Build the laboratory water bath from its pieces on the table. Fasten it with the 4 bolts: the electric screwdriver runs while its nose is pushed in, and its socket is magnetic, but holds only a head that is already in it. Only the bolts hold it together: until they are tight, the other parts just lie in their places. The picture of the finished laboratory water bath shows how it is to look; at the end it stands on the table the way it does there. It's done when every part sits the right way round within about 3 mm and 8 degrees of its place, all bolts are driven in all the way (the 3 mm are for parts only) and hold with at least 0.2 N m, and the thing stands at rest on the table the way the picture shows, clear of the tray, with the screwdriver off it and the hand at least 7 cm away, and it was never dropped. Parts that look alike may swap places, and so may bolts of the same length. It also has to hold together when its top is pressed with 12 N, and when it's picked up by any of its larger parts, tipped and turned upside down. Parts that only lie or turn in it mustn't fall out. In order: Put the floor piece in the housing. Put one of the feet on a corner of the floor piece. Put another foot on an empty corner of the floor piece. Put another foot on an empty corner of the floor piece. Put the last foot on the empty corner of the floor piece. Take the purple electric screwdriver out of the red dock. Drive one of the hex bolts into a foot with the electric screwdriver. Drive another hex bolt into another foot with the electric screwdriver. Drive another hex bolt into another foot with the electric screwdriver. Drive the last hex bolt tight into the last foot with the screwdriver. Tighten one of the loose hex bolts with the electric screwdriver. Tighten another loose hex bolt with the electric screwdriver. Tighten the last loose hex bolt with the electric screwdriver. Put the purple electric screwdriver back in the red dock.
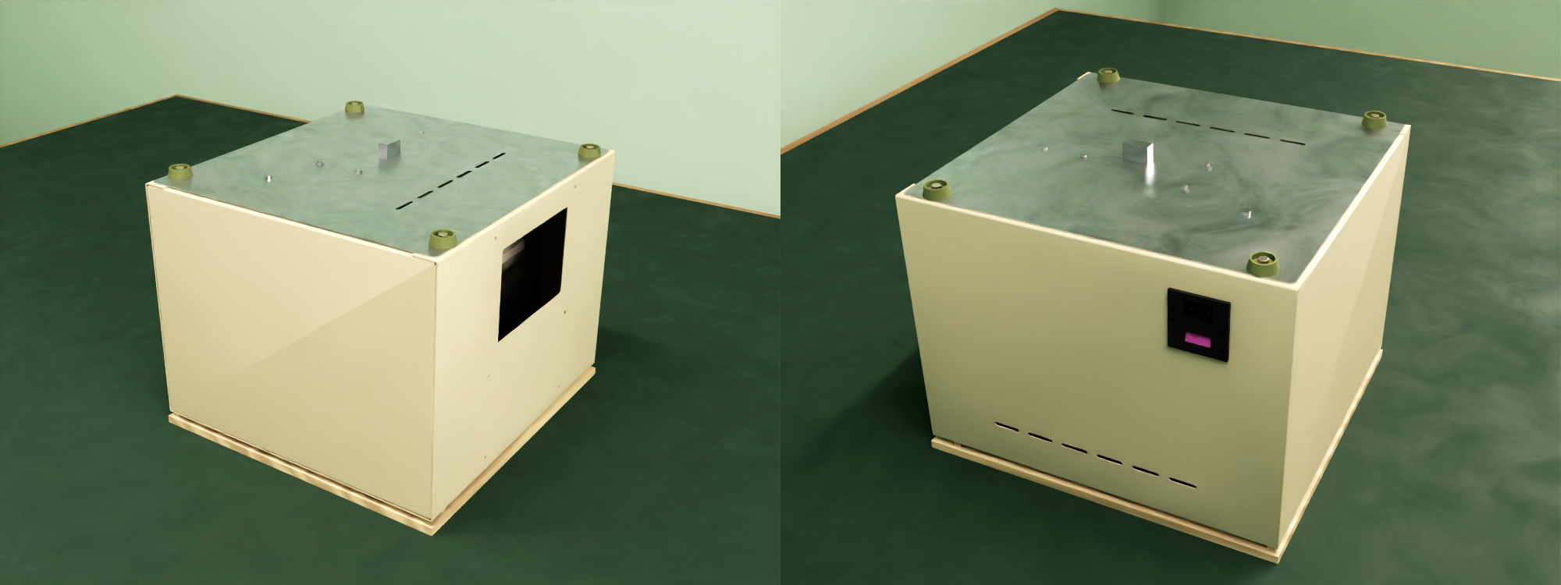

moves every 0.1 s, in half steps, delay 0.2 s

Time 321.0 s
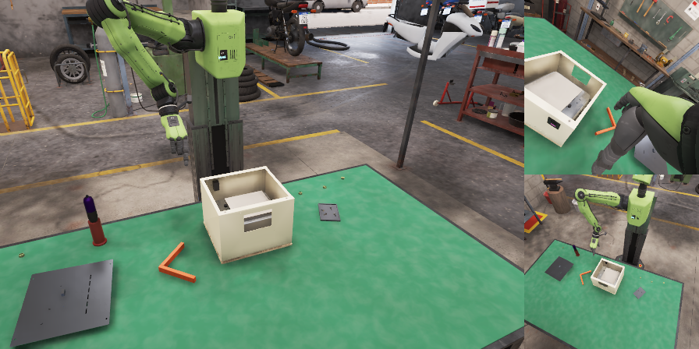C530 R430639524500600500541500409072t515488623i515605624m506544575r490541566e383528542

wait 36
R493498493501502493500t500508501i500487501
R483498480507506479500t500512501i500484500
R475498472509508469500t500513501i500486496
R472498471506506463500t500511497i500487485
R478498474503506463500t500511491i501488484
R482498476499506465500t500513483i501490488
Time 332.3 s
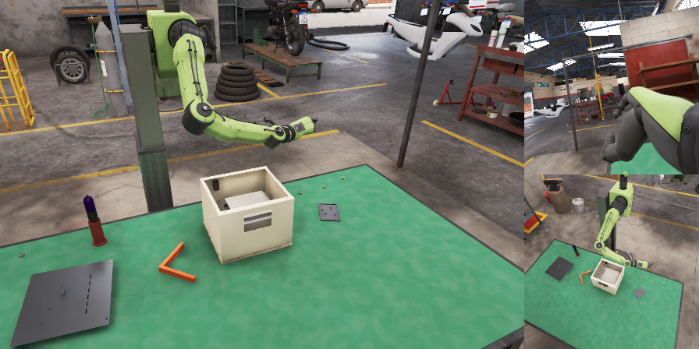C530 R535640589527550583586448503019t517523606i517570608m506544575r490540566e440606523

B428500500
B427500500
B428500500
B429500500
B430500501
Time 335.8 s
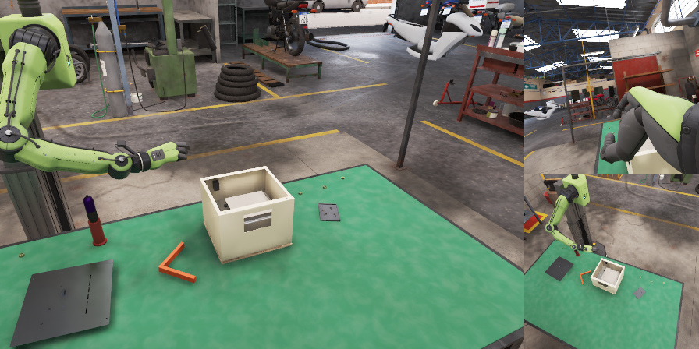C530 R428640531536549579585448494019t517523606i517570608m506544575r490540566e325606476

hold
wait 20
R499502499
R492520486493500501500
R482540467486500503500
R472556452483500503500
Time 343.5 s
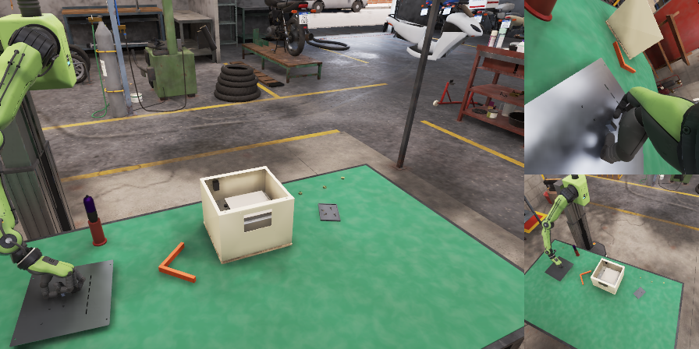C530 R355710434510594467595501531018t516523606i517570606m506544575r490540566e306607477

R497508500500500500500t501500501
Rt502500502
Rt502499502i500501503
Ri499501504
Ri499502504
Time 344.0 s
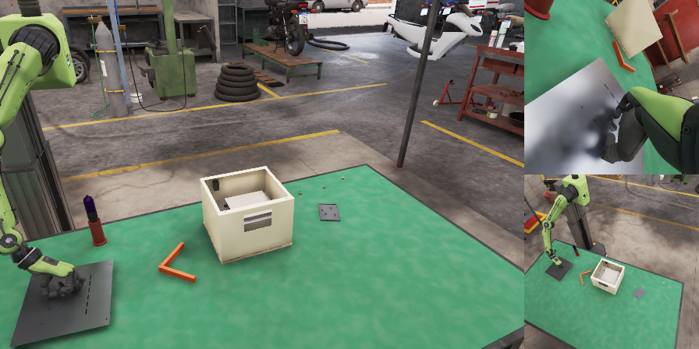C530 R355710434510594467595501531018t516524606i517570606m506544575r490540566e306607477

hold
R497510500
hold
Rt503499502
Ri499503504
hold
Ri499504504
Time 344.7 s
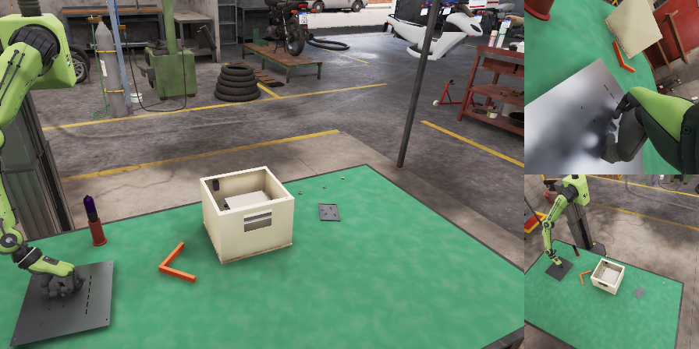C530 R355710435510594467595501531018t516524606i517569607m506544575r490540566e306607477

Ri499504503
R494510500t504499502
R493508501501500501500i499505503
R490508501
R489508503501500501500t503498501
Rt503497501
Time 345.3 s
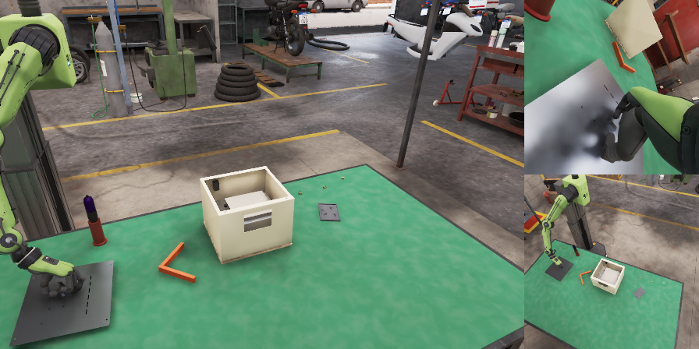C530 R355709435510594468595501531018t517524607i517570608m506544575r490540566e306606477

R493512504t502498501i499501502
Rt501504500i501495500
R494514503500502500500t500505500i501493499
Rt500511500i502487499
Rt500508500i501491500
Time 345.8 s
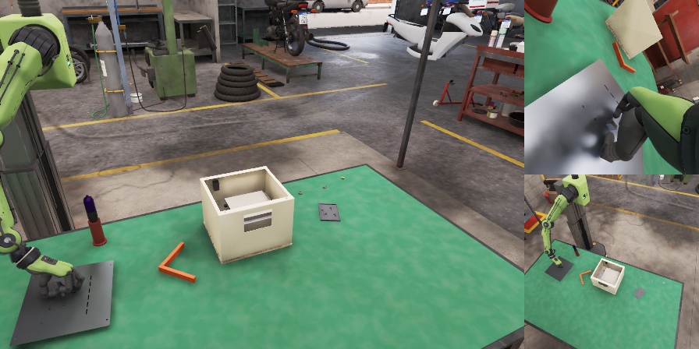C530 R355709435510594468595501531017t518525606i517572608m506544575r490540566e306607477

Rt501500501i500496502
Rt501492501i500497502
hold
R493510501i500497502
Ri500498502
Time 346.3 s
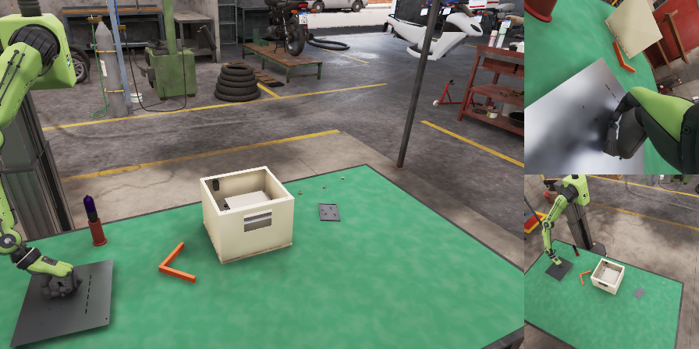C530 R355710435510594468595501531008t516529605i518560606m506543574r490540566e306607477

Ri500497502
hold
Ri500497502
Ri500497502
hold
Ri500497502
Ri500497502
hold
Ri500501502
Rt501505499i501497499m500500499r500500499
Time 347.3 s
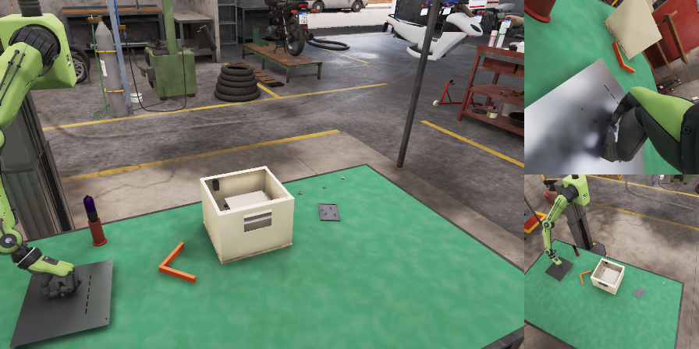C530 R355710435510594468595500531010t516525606i519555606m506543574r490540566e306607477

Rt502512496i502491495m500500497r500500497
Rt502518493i503485492
Rt502515494i502486493m500500497r500500497
Rt502514494i502485493m500500497r500500497
R489510500499500501500m500500497
Rt502513493m500500497r500501497
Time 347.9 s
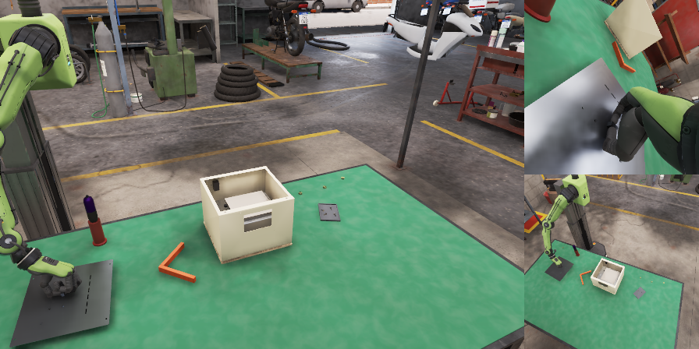C530 R355710435510594468595500531000t517534604i520554605m506544571r490540562e306607477

R492512500m500500497
Rm500500497r500501497
R492510500m500500497
Rm500500497r500501498
Rm500501498r500501498
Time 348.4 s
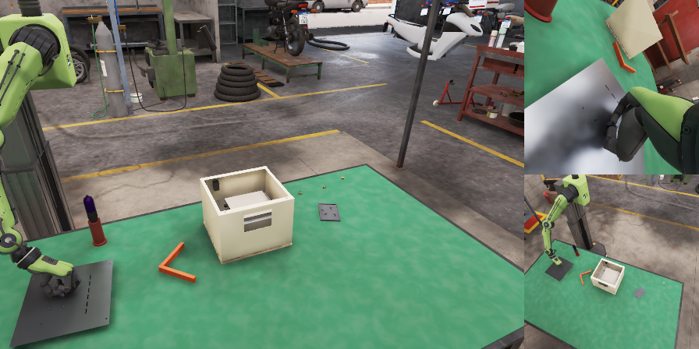C530 R355710435510594468595501531000t517535605i520554605m506544566r490542558e306607477

Rm500501498
Rm500501499r500501499
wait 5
R492506500501500501500
R492502500
R492498500503500503500
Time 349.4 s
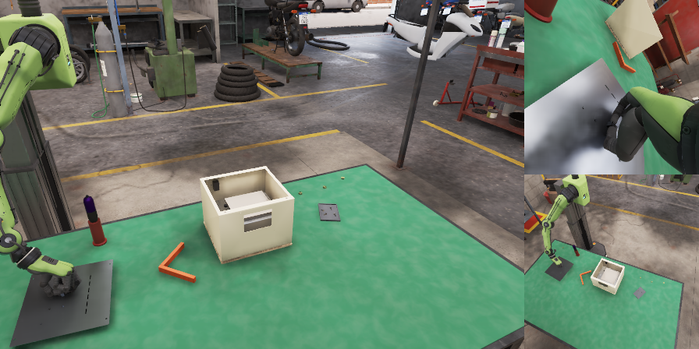C530 R355710435510594468595501531000t517535605i520554606m506545563r490543555e306607477

R492494500t502513491i503484490
R494490500503498503500
R497486500i503484489
R501482501503498503500
R501478501503498503500
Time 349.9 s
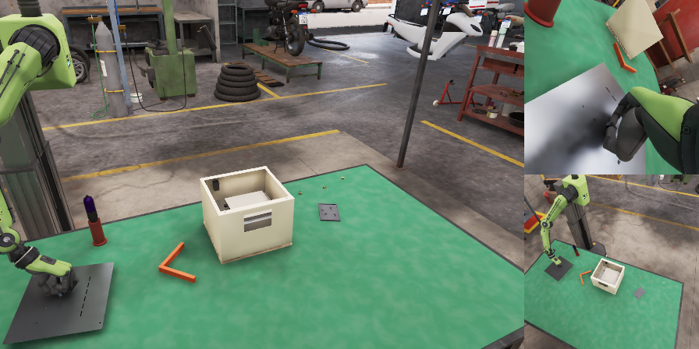C530 R353708435508595471595502532000t518534606i519553607m506545563r490543555e305603475

hold
R499492501
R500496503500500500500i504484488
hold
hold
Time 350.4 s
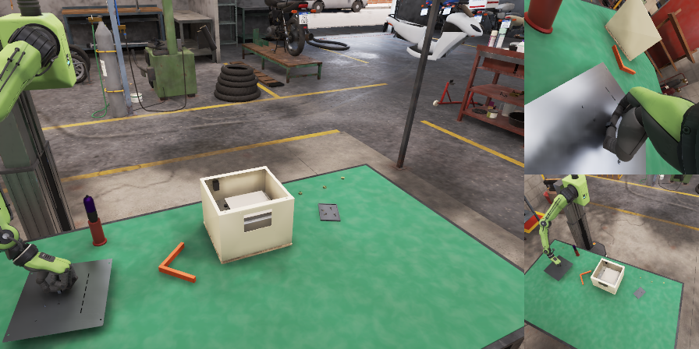C530 R354705435507596472594503533000t518534607i519553608m506545563r490543555e305600473

hold
hold
hold
Ri504484487
hold
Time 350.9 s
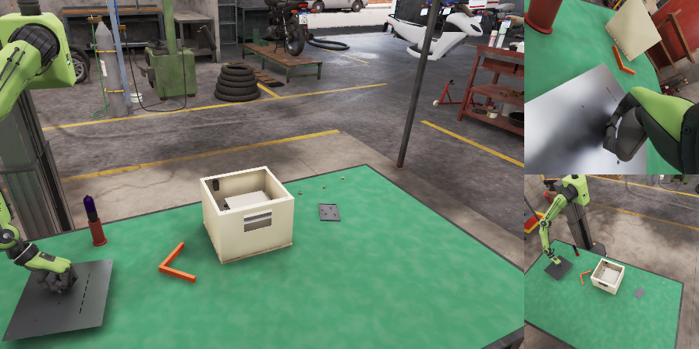C530 R354706435507596472594503533000t518534607i519553608m506545563r490543555e305600473

hold
hold
hold
Rt500513490
hold
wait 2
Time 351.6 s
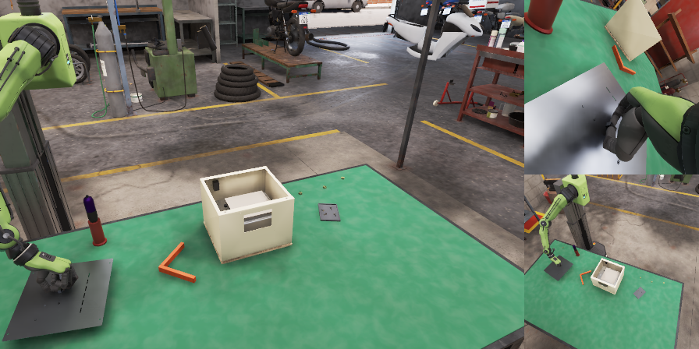C530 R354706435507596472594503533000t518534607i519553608m506545563r490543555e305600473

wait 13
Rt500513491
hold
Ri504483486
hold
hold
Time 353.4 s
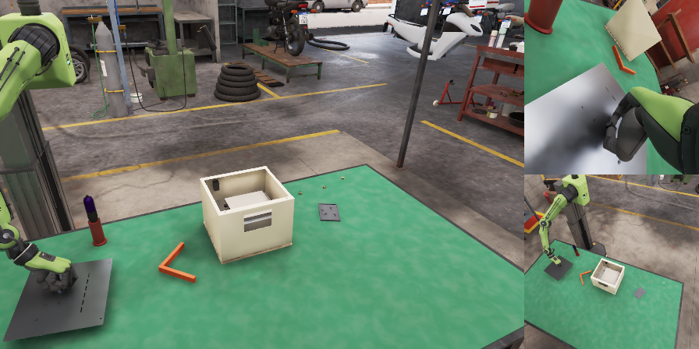C530 R354706435507596472594503533000t518534607i519553608m506545563r490543555e305600473

hold
hold
hold
hold
hold
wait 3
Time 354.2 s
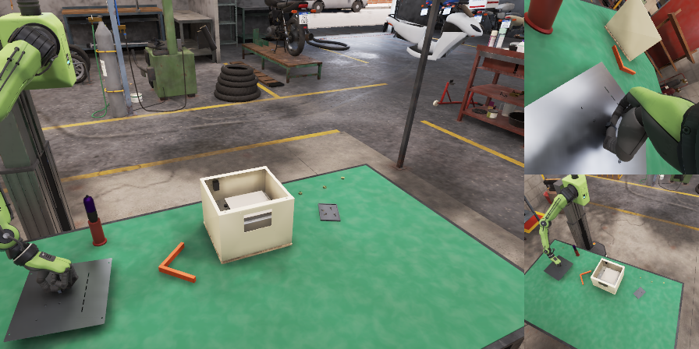C530 R354706435507596472594503533000t518534607i519553608m506545563r490543555e305600473

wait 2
Rt499513491
hold
R507492499
R524480496499496501500
R544472493497498500500
R561476493499510499500
R567484493499520499500i504483485
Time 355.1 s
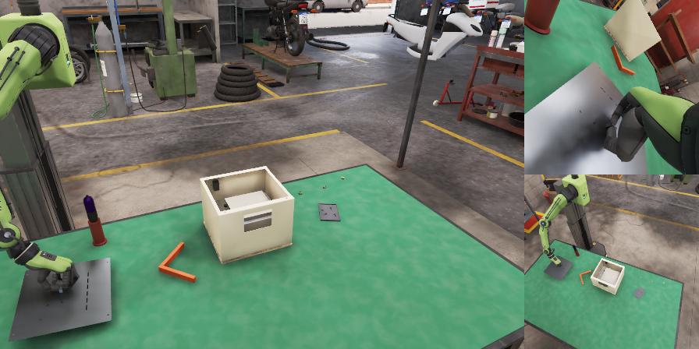C530 R356704435507596471594503534000t517535607i519553608m506545563r490543555e306599472

R561488499499524499500
R552490502499526499500
R545492503499526499500
R538494507499526499500
R535494513499528499500
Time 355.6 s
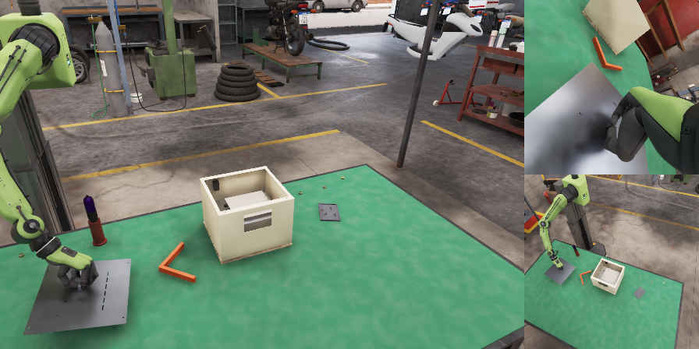C530 R373700433503595469599502515000t517535607i519553608m506545563r490543555e312597470

R535494519499528499500
R531492523500526497500
R529490530500526497500
R531488537499526499500
R529488544499526499500
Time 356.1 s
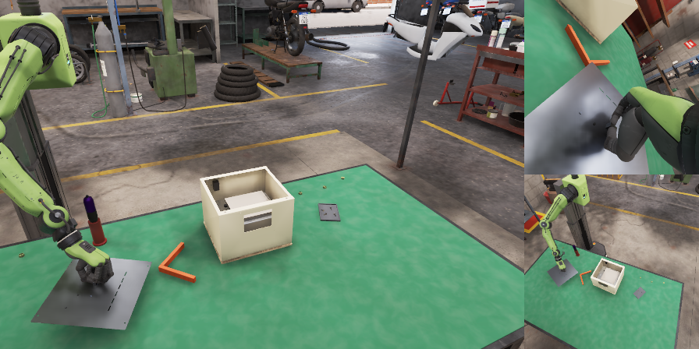C530 R381699437497595468600501491000t517535607i519553608m506545563r490543555e314598471

R529488550500526497500t501512492
R528490554499526496500
R528492554499526499500
R526492553499526499500
R526492547499526499500
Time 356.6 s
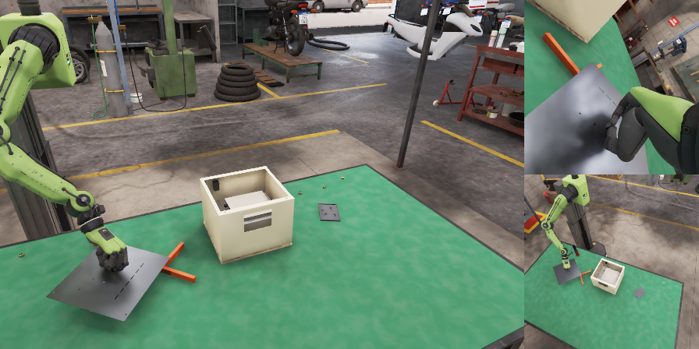C530 R390697450490595469593498464000t517535607i519553608m506545563r490543555e316604475

R528492543500526500500
R531492537500526500500
R532490533500528500500
R535486527500528500500
R537482523500526500500
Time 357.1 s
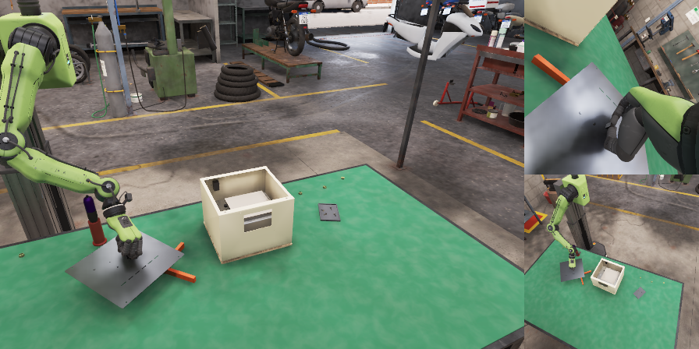C530 R397696460484594472583498444000t517535607i519553608m506545563r490543555e320613481

R538478519501526501500
R538472516501526501500
R540468512500526500500
R538464507500526500500
R537460503500528503500
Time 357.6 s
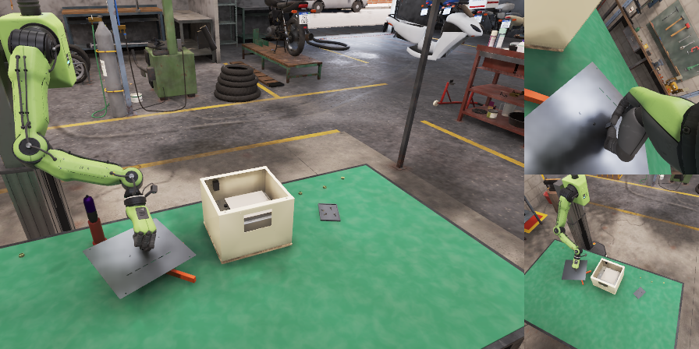C530 R408690466476595479564499423000t517535607i519553608m506545563r490543555e334620491

R534456500500528503500
R534450497500526500500
R530446493499526501500
R527444490500526503500
R523442489501526504500
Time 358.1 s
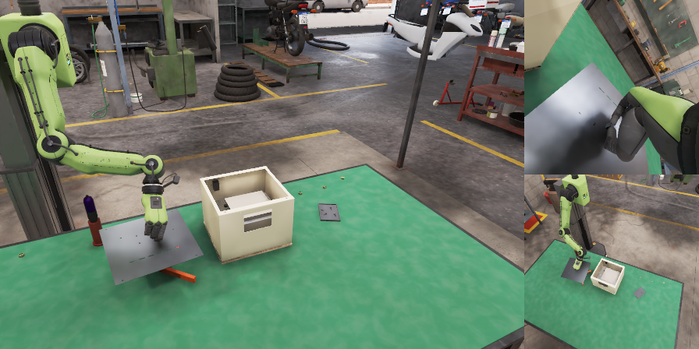C530 R417679466470594486542500409000t517535607i519553608m506545563r490543555e349618496

R520440489501526504500
R514442489501524504500
R509450492501520504500
R503460494501514504500
hold
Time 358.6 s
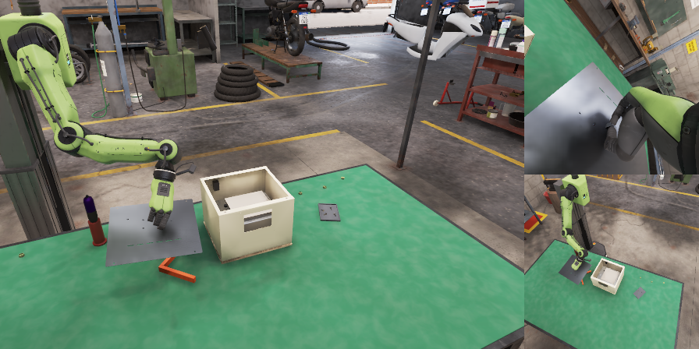C530 R422665463464593496519503402000t517535607i519553608m506545563r490543555e361611497

R499492501500502500500
R500496503i504483484
hold
hold
R499492501
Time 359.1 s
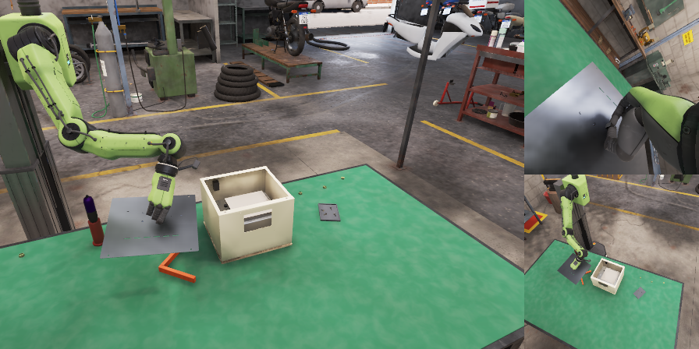C530 R422661463462593498515504401000t517535607i519553608m506545563r490543555e362610497

R499482501
R500466500e501472499
R501450501e501452501
R500440503e500438503
R499438501e500436503
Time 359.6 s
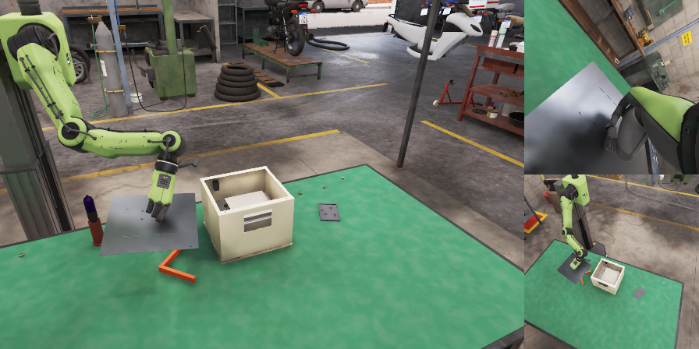C530 R423657462462593498515504401000t517535607i519553607m506545563r490543555e362605497

R499440501e500434503
R499450501e499438504
R499462501e499448504
R499478501e499466504
hold
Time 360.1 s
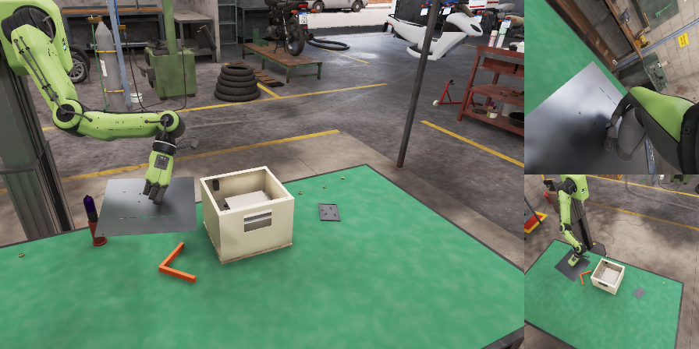C530 R423643463462592498514503401000t517535607i519553607m506545563r490543555e363595496

hold
hold
hold
hold
B500500501
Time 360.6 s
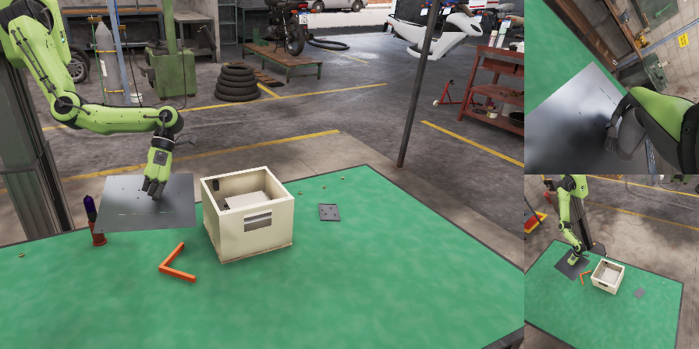C530 R423641463462593498515504401000t517535607i519553607m506545563r490543555e362590497

R503494509501498499500t501512493 B500500510
R511492523503494497500 B500500523
R521492538506492497500 B500500531
R517492534504494499500 B500500524
R501494504500500500500 B503500509
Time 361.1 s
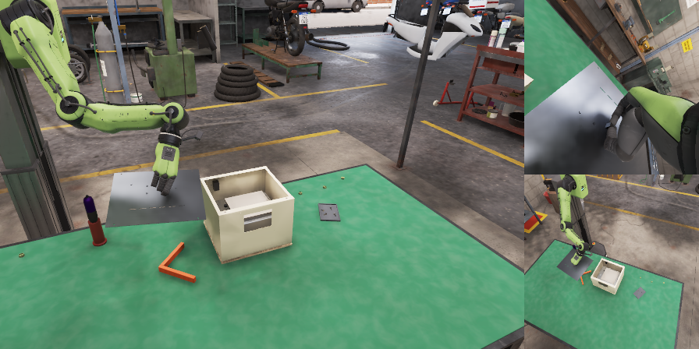C530 R431641474464593497524506403000t517534607i519553607m506545563r490543555e368591503

R485498470496506501500 B512500500
R482500462496508501500 B526500498
R495502477 B539500499
R508502500499502501500t501512492 B550500500
B557500500
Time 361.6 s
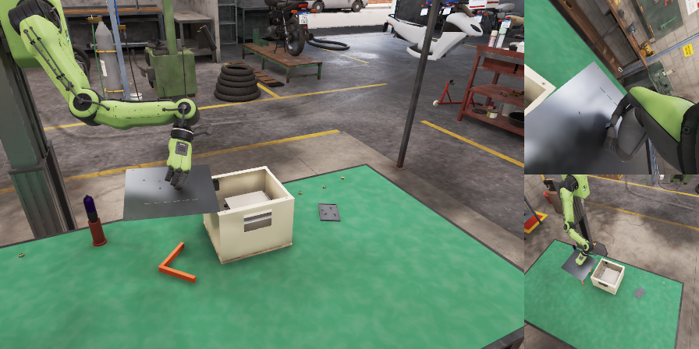C530 R437640475463593496522504403000t517534607i519552607m506545563r490543555e373591505

B560500500
B559500500
B554500500
R497494497 B546500500
B535500500
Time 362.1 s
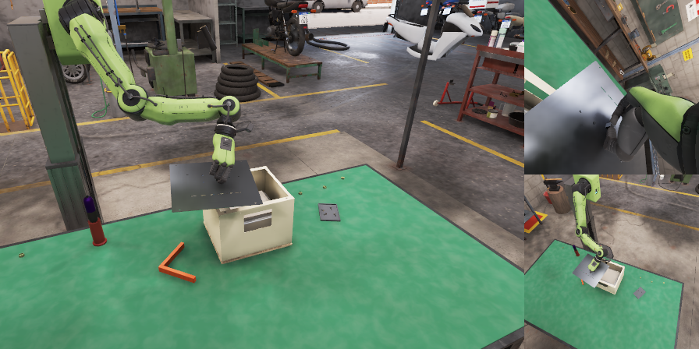C530 R470641487462593495522504402000t517534607i519552607m506545563r490543555e407590517

B521500500
B508500502
R494490508503498497500 B500500514
R505490528504492496500 B499500532
R524490555509488494500 B499500548
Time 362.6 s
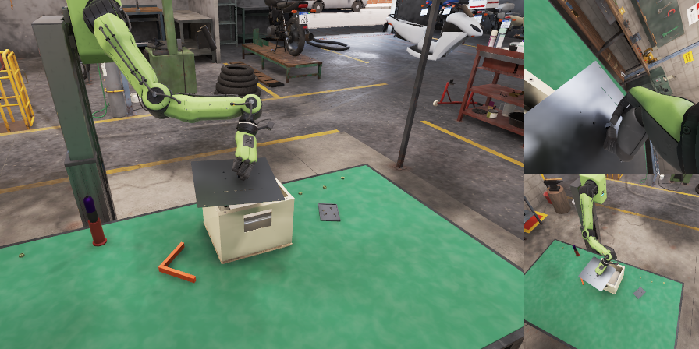C530 R481641493463593495524504403000t517534607i519552607m506545563r490543555e418590522

R531492565510486496500 B500500553
R521494547 B500500547
R500496506 B500500532
R485496462496508501500
R479500436493514501500
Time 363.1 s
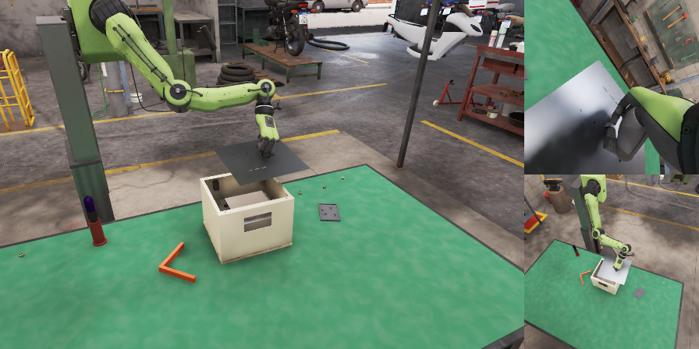C530 R500640530466594491547508412000t518534607i519552607m506545563r490543555e430592540

R485502442493512501500
R495500466496508501500
R499496490497504500500
R497494500
R496494501
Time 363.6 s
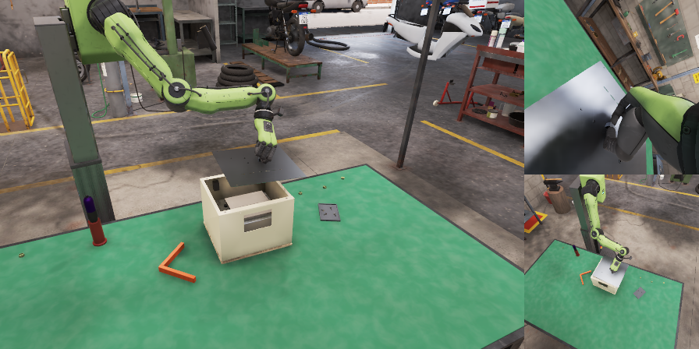C530 R497641518464593489539504408000t518534607i519552607m506545563r490543555e430590536

hold
hold
hold
R500496503
hold
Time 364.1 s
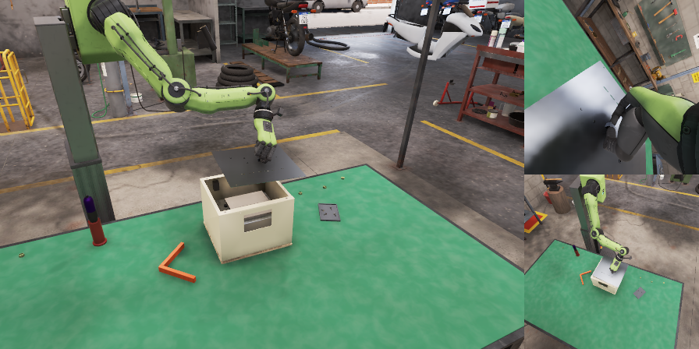C530 R496641518464593489539504408000t518534607i519552607m506545563r490543555e429590536

hold
hold
hold
hold
hold
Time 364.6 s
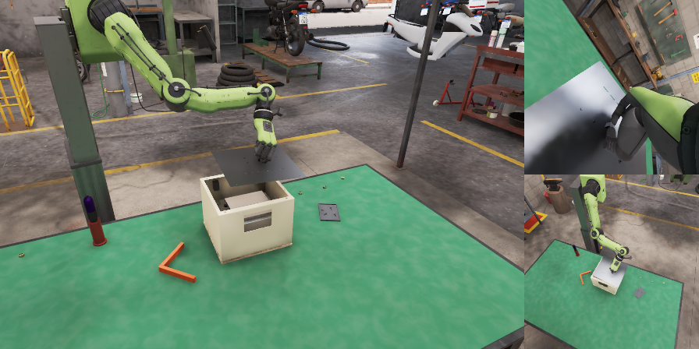C530 R496641518464593489539504408000t518534607i519552607m506545563r490543555e429590536

hold
hold
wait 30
R497496517500498494500
R493498538500492489500
R478502552500488489500
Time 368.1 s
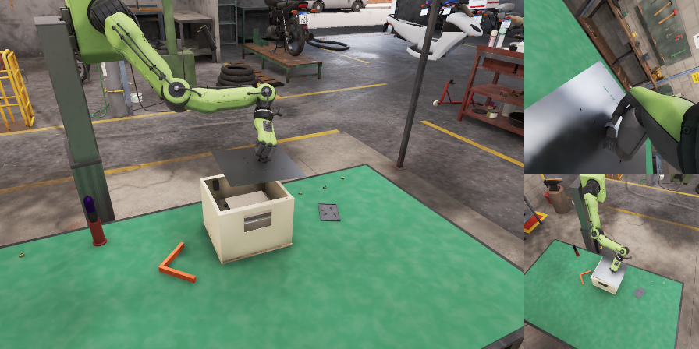C530 R496641518465593488539503408000t518534607i519552607m506545563r490543555e429591536

R463506559500486494500
R450508558501484499500
R444506552501482501500
R440512539501486501500
R438520522500490500500
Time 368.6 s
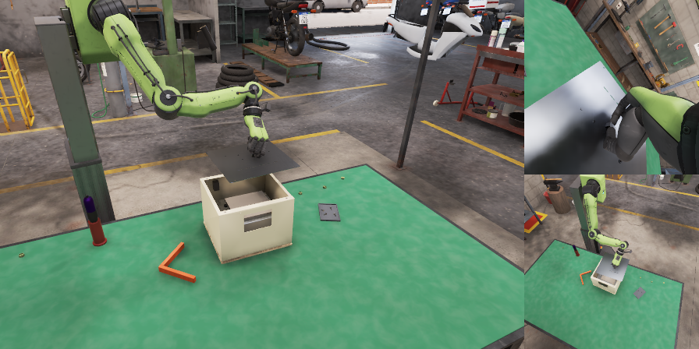C530 R489643531472595485549500413000t518534607i519552607m506545563r490543555e420597533

R443526497497494500500
R452528471493500499500
R459528459492504500500t500512492
R466528457493506501500
R475524466494506500500
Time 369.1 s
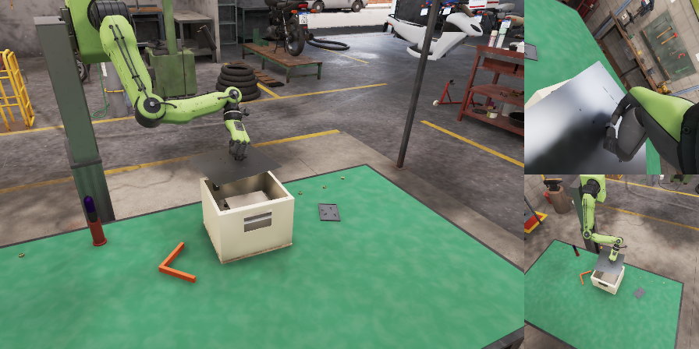C530 R474649532474594479556497417000t518534607i519552607m506545563r490543555e407601526

R482516476496504499500
R487508484
hold
hold
R500496503
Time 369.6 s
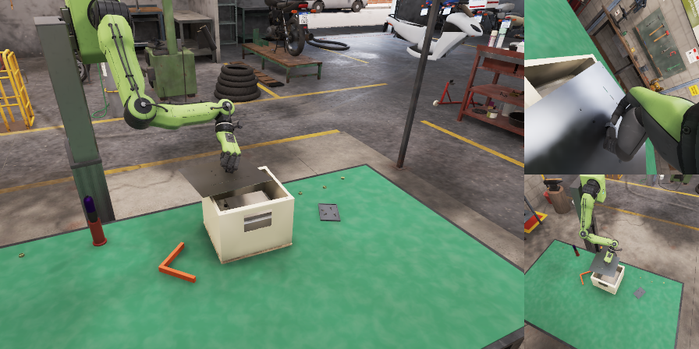C530 R467655523473593475553493415000t518534607i519552607m506545563r490543555e402600521

hold
hold
hold
hold
hold
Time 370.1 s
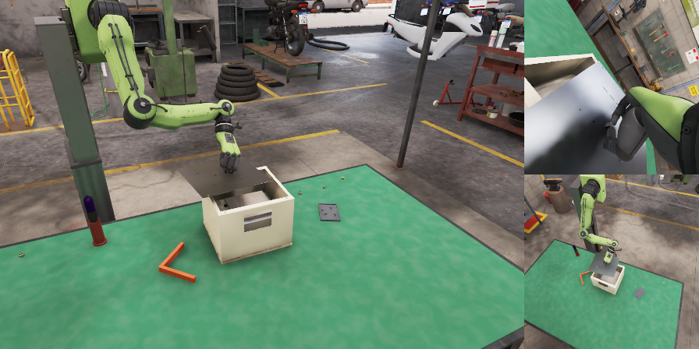C530 R467655523473593475553493415000t518534607i519552607m506545563r490543555e401599521

hold
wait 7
Rt499512492
hold
R508498500500502500500
R531500492501504499500
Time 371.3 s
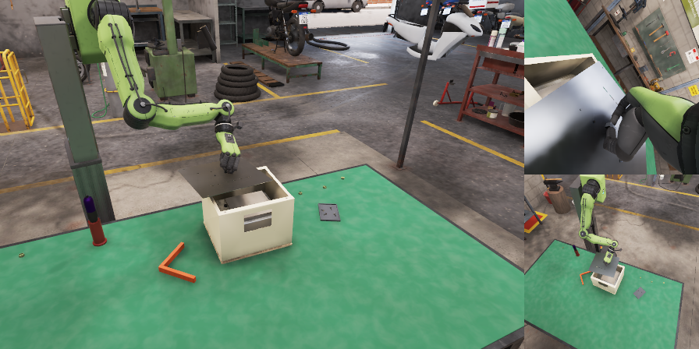C530 R467655523473593475553493415000t517534607i519552607m506545563r490543555e402599521

R550500485503508497500
R557500481503510497500
R555502479504510499500
R552502479504510499500i504483485
R544506482506510497500
